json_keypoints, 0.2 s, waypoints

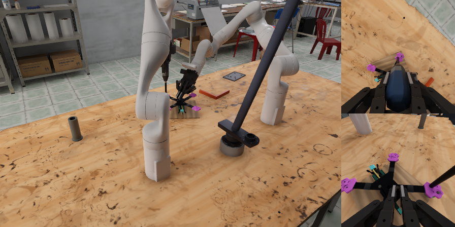R 425 -33 833, -23 73 -64, 95 30 0, 8. L 494 17 974, -1 -1 -100, 60 -80 0, 34. Camera -542 664 1433, 72 -47 -52, -55 -84 0
{"right": {"points": [452.9, -120.6, 910.0, 411.7, -36.9, 833.2, 438.7, -28.4, 833.2]}, "left": {"points": [496.0, 18.3, 1093.9, 510.7, -4.0, 973.9, 478.2, 38.9, 974.0]}}

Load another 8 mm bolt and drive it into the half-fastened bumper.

{"right": {"points": [452.7, -119.1, 906.6, 412.0, -35.5, 829.3, 439.6, -26.8, 829.6]}, "left": {"points": [494.4, 18.0, 1089.0, 507.5, 0.1, 969.0, 480.9, 35.2, 968.9]}}
